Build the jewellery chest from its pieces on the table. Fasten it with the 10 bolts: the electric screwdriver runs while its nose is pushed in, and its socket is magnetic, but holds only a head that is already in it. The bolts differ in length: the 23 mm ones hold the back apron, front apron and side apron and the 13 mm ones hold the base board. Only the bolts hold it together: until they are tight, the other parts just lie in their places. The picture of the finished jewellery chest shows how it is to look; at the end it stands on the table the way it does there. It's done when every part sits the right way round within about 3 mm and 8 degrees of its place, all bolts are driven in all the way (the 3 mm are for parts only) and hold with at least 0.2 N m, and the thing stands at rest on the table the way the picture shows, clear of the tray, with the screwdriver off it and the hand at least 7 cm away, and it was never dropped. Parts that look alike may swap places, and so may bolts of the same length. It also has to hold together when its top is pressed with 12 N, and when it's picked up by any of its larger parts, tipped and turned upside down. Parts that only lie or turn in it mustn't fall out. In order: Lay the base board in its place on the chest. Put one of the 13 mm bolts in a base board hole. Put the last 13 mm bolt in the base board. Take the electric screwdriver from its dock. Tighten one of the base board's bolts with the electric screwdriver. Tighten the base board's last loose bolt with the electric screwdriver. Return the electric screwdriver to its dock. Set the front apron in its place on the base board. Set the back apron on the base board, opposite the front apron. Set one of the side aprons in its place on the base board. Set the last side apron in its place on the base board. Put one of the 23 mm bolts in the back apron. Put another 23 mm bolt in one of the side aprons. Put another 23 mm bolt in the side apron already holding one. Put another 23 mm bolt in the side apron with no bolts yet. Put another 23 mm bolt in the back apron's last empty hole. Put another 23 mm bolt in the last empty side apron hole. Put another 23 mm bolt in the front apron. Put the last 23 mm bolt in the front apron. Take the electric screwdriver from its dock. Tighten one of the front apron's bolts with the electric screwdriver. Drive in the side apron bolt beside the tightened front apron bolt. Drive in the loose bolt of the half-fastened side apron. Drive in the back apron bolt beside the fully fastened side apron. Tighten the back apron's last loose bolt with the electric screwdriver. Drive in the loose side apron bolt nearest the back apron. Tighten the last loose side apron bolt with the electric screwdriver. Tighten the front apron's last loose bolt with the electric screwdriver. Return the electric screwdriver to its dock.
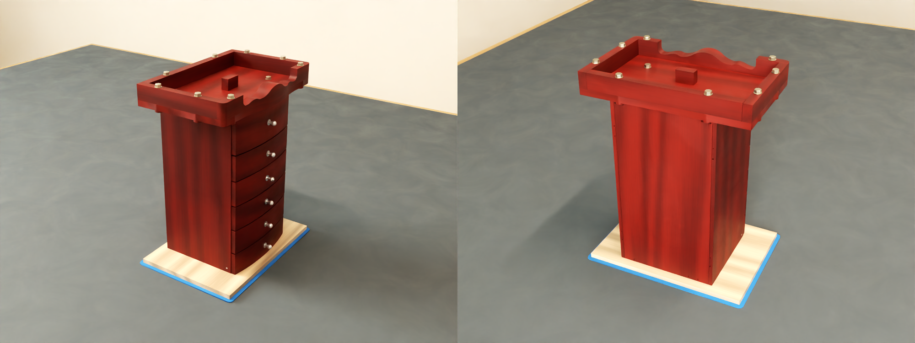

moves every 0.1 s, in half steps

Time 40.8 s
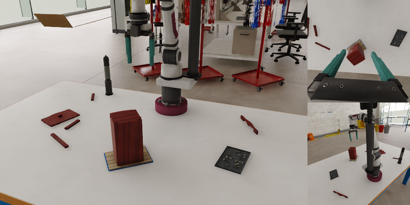C524 R486575508499600500591501459080

hold
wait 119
R494504503
R483510508502502498500
R466522520504504496494
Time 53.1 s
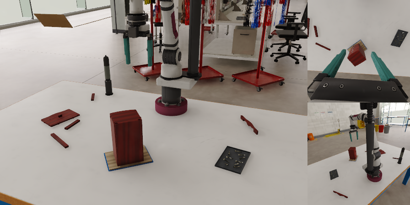C524 R483577510500600501591500459080

R444538532506506497500
R427550542506506497490
R418554545507506495500
R414556547507508495496
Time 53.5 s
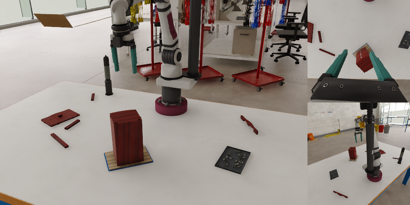C524 R468587518505600505589498455066

R414556549506508497500
R414556549504508498495
R414556549504508498500
R414556547504508498496
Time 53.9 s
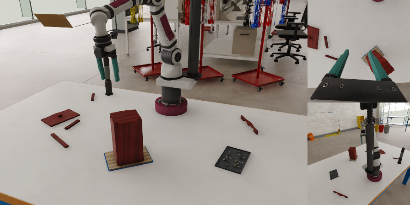C524 R451598527509599508586497449057

R414558549504508498500
R414558549502506500495
R414558547502506500500
R414558547502508500496
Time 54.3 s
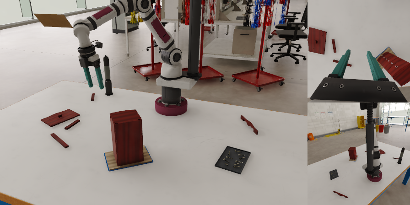C524 R434610537511599509583495445048

R414560549502508502500
R414560549500506504495
R416560547498506504500
R416558547498508504496
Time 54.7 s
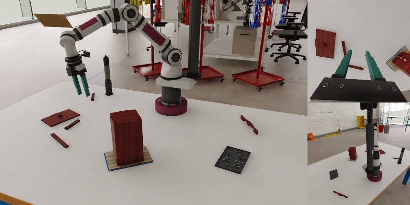C524 R417622547512599508580495441039

R416558549500508504500
R416558551499506506495
R416560549497506508500
R418560549495508509496
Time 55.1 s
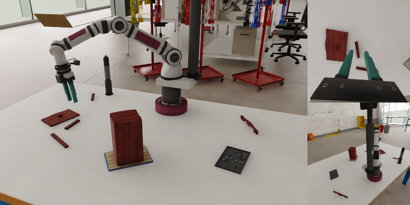C524 R400634557510599505577496437030

R416562549495508511500
R416560549496506514495
R420558545496506514500
R433548539496506514500
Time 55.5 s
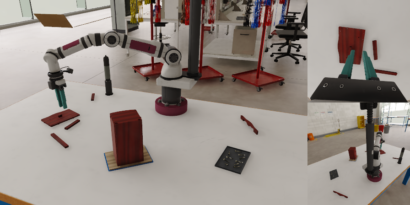C524 R384646566504600502574498433025

R451534529497504512500
R468518517
R483508506
R494502499500500502503
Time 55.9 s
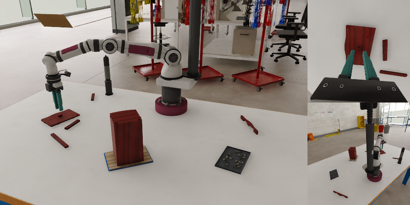C524 R379649569500600501573500432025

hold
R498500500500500502497
R498500500
hold
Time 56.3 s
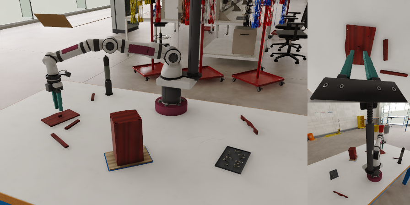C524 R379649569499600501573501432024

R500500500500500500506
R500500500500500500515
hold
hold
R500500500500500500494
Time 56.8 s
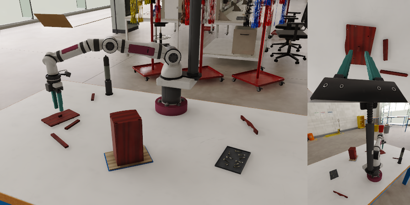C524 R379649569499600501573501432039

hold
hold
hold
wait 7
R500502500
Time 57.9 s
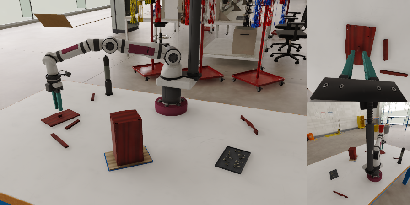C524 R379649569499600501573501432023

R500508500
R500516500500500500496
R500526500
R500532500
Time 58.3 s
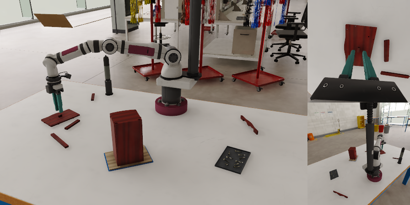C524 R379652569499600501573501432023

R500532500500502500500
R500528500
R500520500
R500512500
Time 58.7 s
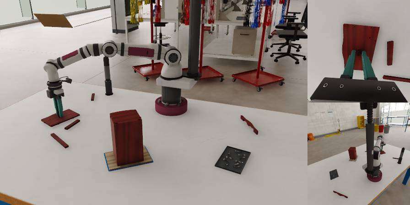C524 R379658569499600501573501432019

R498506500
hold
hold
R500500500
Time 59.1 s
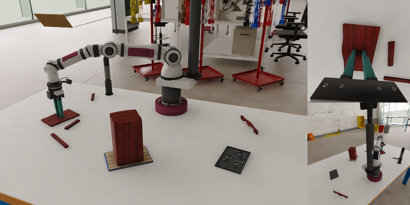C524 R379659569499600501573501432019

hold
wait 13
R500500500500500500480
hold
hold
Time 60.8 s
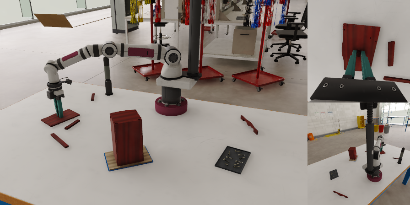C524 R379659569499600501573501432008

hold
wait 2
R500498500
R500492500
R500486500
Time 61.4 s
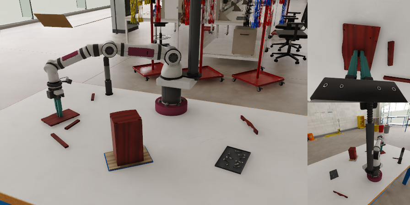C524 R379658569499600501573501431007

R500476500
R500468500
R500468500
R500478500
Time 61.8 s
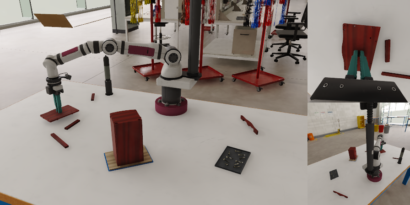C524 R379652569499600501573501432007

hold
R500496500
hold
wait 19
R502494498
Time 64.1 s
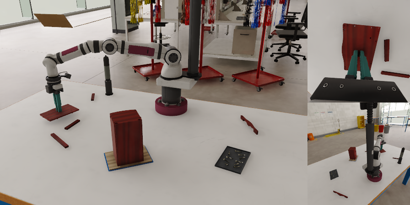C524 R379652569499600501573501432007

R507484495
R518470484502504496500
R538456470503508494500
R555450454503512492500
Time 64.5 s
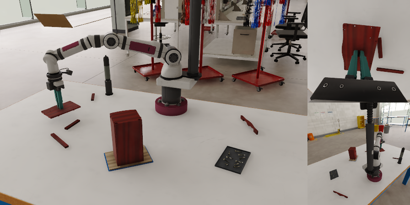C524 R384645565501600502570501429007

R569450443503514490500
R576454436505516491500
R578454434505516492500
R580454432503516494500
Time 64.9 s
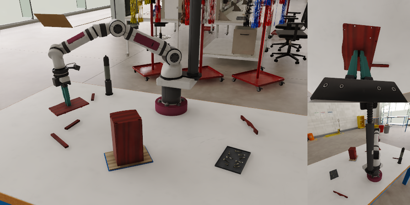C524 R396636554505600504563500422007

R580454432502516496500
R580456432502518498500
R580456432500518498500
R580456432500516498500
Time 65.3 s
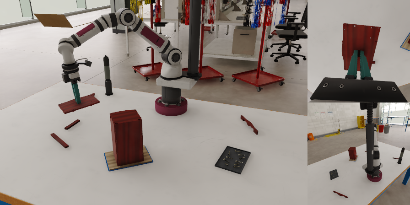C524 R415626538505600505552501415007

R580458434500516500500
R580458434500516502500
R578456434498516502500
R578456434498516502500
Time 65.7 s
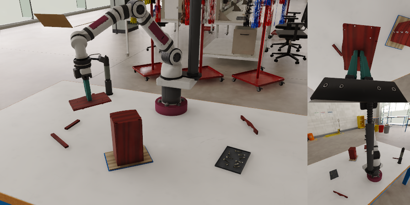C524 R430618525503600504542502409007

R578456434498516502500
R578458436496516504500
R573458438496516504500
R562466447496514504500
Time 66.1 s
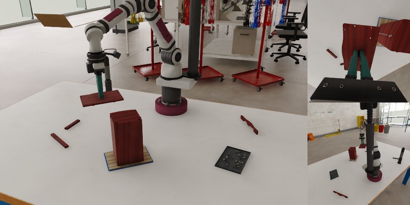C524 R445609513500600502532502405007

R547476461496508502500
R527486477498504500500
R511492491
R502498498
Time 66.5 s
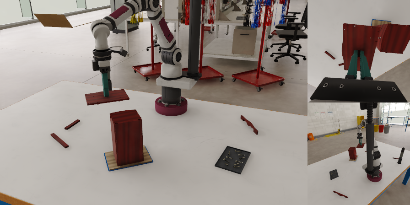C524 R450607509500600501529501404007

R500500500498500500500
hold
hold
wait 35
R502500498
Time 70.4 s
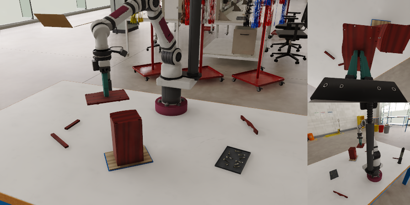C524 R450607509500600501529501404007

R509500489
R519500474
R534502451
R548502433
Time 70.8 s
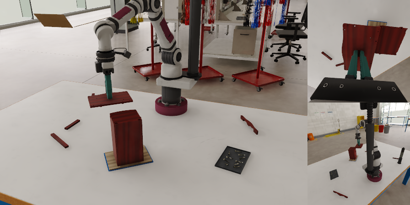C524 R455607502499600501529501404007

R559504420
R562504414
R557506420
R548510435
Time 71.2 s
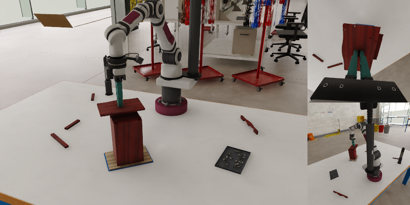C524 R467608486499600502529502404007

R531518457
R515522477498502500500
R505520492
R502514498
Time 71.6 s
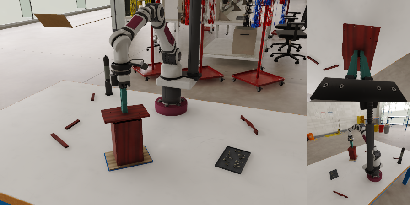C524 R470612482500600501528501404007

R500506500
hold
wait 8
R500502500
R498506500
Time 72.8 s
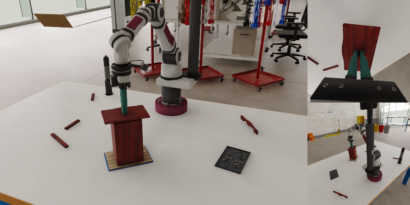C524 R470613482499600501528501404007

R500506500
R500506500
hold
R498504498
R500504498
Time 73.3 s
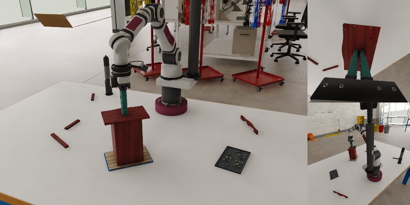C524 R470613482500600501528501404007

R502504498
hold
R504504502
R502504504
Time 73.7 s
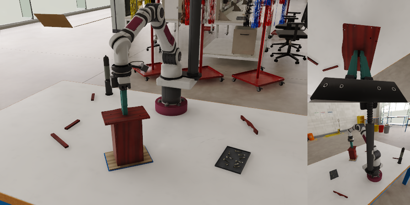C524 R470613482500600501529501404007

hold
R498502504
R496502504
R496502502
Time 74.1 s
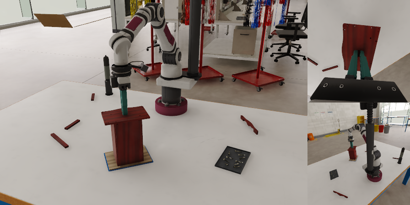C524 R470614482500600500528500404007

R496502500
R498502500
R500504500
hold
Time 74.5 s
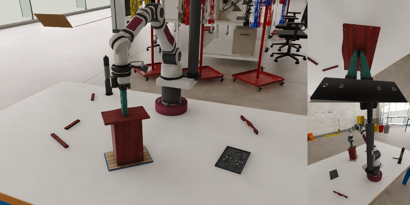C524 R470614482500600500529501404007

hold
R500504500500500500500
hold
hold
hold
hold
hold
R500502498
R500500496
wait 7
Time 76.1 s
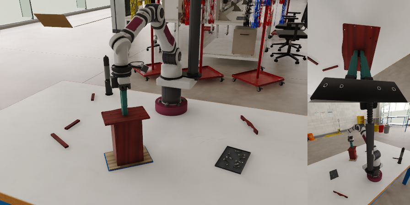C524 R470614482500600501529501404007

hold
R500500500
R498500504
R497500506
hold
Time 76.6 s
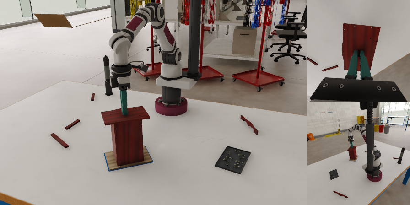C524 R470614482500600500529500404007

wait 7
R500502502
R500502500502500500514
R500502500502500500510
hold
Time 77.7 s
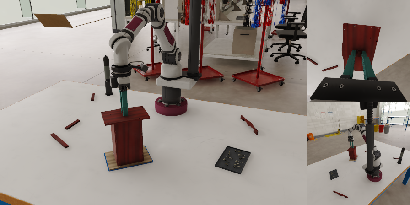C524 R470614482500600500529500404017

hold
R500498500
R500494500
R500486500
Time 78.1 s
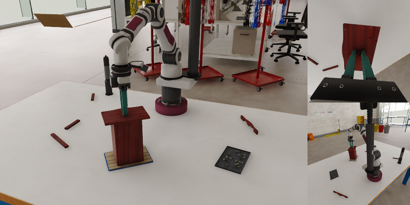C524 R470613482500600501529501404017

R500478500
R500472500
R500474500
R500482498
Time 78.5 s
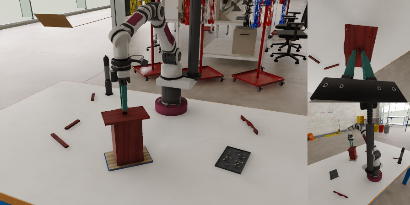C524 R470608482500600500529501404017

R500490498
hold
hold
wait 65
R504492500
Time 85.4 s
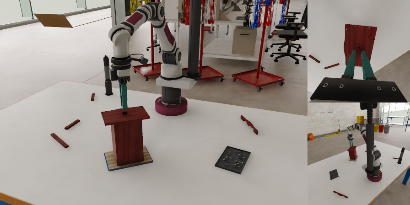C524 R470607482500600501529501404017

R510484501500502498500
R530478501498508496500
R556478502499514494503
R582486503499520492500
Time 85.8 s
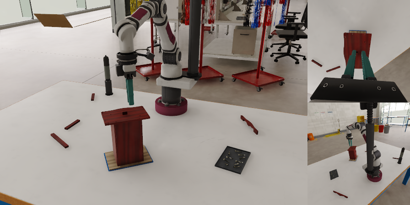C524 R478603482502600500522499402019

R598498503499524490500
R604512504497526488495
R604522502497526488494
R603534499499526488500
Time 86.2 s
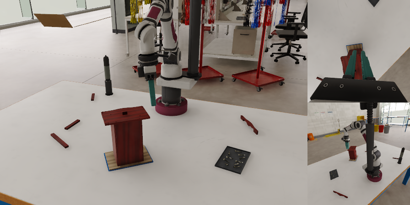C524 R499606483509600497504497400014

R601542499501528490500
R597548501501528490500
R593552500499526490500
R591556500499526488500
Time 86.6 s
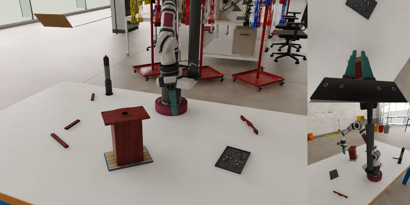C524 R519616483514599495485497401014

R589558500501526490503
R587560500501526490500
R587564498499526490497
R587566500499526490500
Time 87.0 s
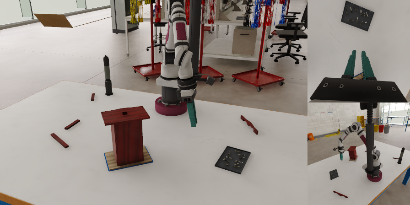C524 R536629483519598493467500406017

R585566499497526492500
R579564499497524492500
R575560498497524492500
R559546498499518494500
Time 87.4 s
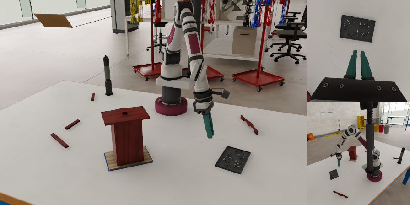C524 R552641483522597489451501413011

R540532498498512496500
R520518498
R508508501498502498500
R502502500
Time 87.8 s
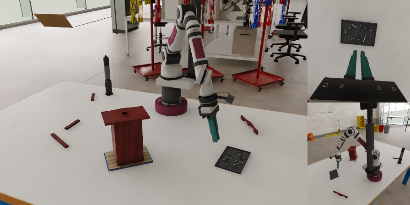C524 R556645483522597487448501414011

hold
hold
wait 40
R500498500
R500492498502502500500
